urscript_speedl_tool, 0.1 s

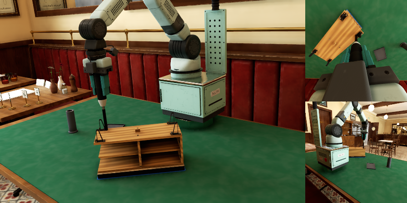R -210 281 1076, 0 100 0, -88 0 47, 33. Camera 573, -2 30 95, 100 8 0

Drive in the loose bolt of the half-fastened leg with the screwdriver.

speedl(in_tool([0.001, -0.007, -0.144, 0.00, 0.00, 0.00]), a=5)
rq_move(254)
